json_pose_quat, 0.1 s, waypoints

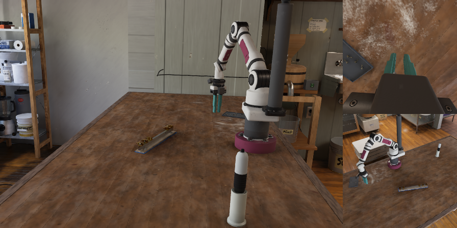R 146 -412 54, 1 0 -100, 89 46 1, 16. Camera 251 1308 470, 8 -96 -25, -100 -9 2
{"arm": {"position": [0.146, -0.412, 0.054], "rotation": [0.005, 0.518, 0.855, 0.003], "gripper": 0.016}}

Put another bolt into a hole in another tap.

{"arm": {"position": [0.060, -0.499, 0.041], "rotation": [0.000, 0.685, 0.729, 0.002]}}
